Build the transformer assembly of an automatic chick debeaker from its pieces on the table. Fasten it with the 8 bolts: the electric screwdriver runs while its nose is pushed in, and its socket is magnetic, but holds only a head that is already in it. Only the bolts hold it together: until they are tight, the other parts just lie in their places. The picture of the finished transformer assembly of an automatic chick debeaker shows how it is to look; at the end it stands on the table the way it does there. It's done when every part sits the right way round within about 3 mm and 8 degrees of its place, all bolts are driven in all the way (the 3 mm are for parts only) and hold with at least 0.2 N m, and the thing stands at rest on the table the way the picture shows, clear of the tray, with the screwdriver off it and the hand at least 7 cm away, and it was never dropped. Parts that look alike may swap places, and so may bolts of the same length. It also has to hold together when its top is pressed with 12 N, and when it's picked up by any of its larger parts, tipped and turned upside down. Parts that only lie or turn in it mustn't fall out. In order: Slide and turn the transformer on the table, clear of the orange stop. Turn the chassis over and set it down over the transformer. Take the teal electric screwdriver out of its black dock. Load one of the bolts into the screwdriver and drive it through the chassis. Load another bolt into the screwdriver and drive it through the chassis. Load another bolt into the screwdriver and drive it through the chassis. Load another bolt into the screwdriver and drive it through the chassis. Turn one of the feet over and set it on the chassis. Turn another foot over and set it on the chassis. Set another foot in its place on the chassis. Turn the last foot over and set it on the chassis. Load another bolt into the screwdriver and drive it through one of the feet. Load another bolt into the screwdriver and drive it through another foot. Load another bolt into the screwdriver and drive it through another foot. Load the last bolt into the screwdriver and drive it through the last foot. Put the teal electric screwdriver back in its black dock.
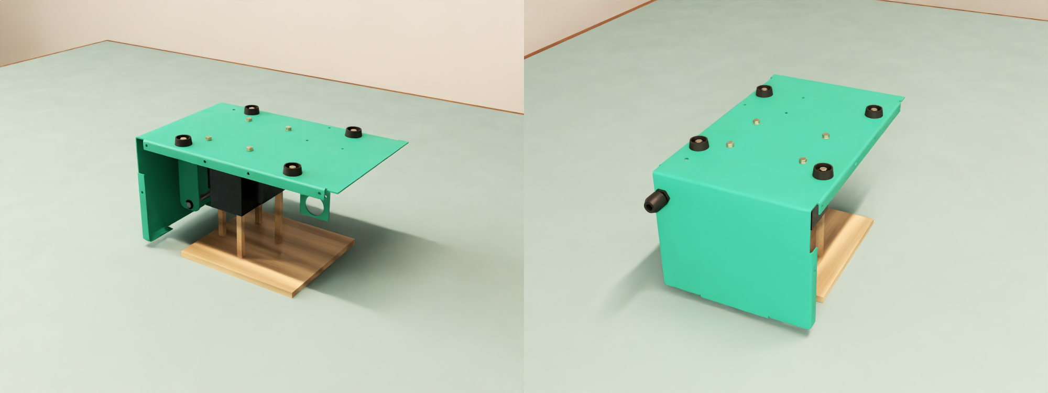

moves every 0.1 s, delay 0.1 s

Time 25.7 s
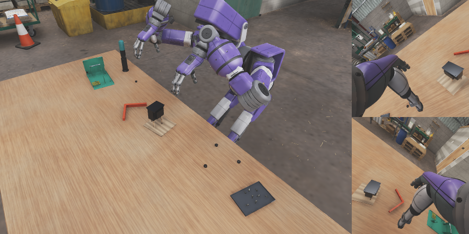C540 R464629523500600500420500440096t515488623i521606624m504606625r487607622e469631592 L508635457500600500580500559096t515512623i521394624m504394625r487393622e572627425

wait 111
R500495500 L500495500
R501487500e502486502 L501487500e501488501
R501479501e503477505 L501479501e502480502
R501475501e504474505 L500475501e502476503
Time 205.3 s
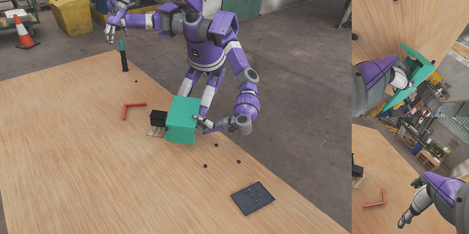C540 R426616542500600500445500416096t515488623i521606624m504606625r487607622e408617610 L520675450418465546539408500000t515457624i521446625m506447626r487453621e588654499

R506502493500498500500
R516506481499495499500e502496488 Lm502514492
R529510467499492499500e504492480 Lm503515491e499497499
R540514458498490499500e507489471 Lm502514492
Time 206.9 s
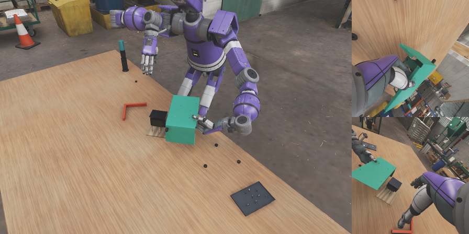C540 R470638506501600500480500402096t515488623i521606624m504606625r487607622e420605580 L520675450419465547539408499000t516458624i521447624m508447626r487453621e588653499

Lt500464479
Lm499512494r501504498
Lr500503499
R500509500 Li498523488m501513493
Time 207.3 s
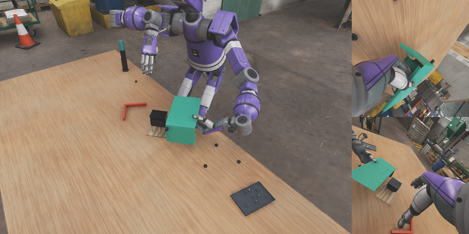C540 R470638506501600500480500402096t515488623i521606624m504606625r487607622e420605580 L520675450419465547539408499000t515458624i521446625m503448625r488454620e588653499

R501527500 Lm503514492
R501540497
R498542490 Li498524487r501502499
R496534480e504515491 Lm502512493
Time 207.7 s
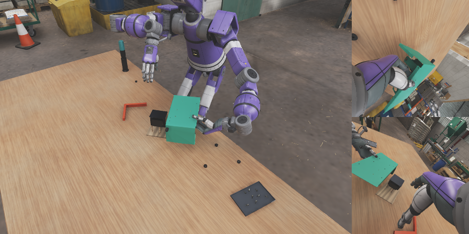C540 R471651504501600500480500402096t515488623i521606624m504606625r487607622e419610580 L520675450419465547539408499000t516458624i521447625m504449625r488454621e588653499

R494523469 Li498523488m501512494
R492516461 Lm502512493r501504498
R491514459 Lm503513492
R490514458 Lm501511494
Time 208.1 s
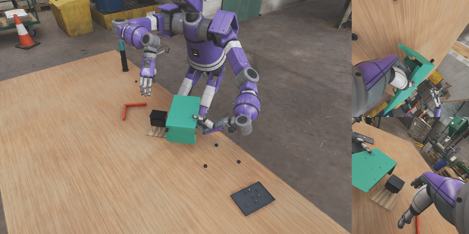C540 R467661490501600500480501402096t515488623i521606624m504606625r487607622e423616574 L520675450419465547539408499000t516458624i521447625m506448626r488454620e588653499

R492513460 Lm499510495
R494512463 Lm500511495
R495510468 Lm499510495
R496506478
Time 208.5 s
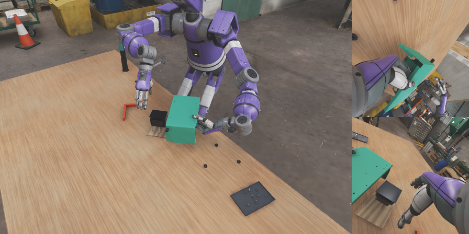C540 R464667473501600501480501402096t515488623i521606624m504606625r487607622e431620564 L520675450419465547539408499000t515458624i520446625m505448626r489455620e588653499

R498503490 Lm500511494
R499500498 Lm501512493
hold
Lm501512494
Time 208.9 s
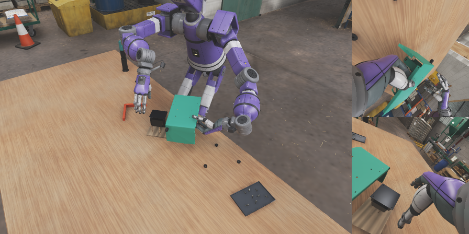C540 R463668469501600500480500402096t515488623i521606624m504606625r487607622e434621561 L520675450419465547539408499000t516458624i520446625m506448626r489455620e588653499

Lm497509496
Lm496508496
Lm497509496
Lm500512493
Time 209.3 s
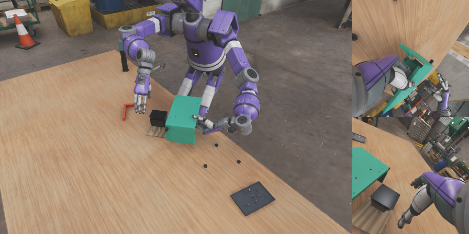C540 R463668469501600500480500402096t515488623i521606624m504606625r487607622e434621561 L520675450419465547539408499000t515458624i520446625m504448626r489455620e588653499

Lm501512493
hold
Lm501512494
Lm500511494
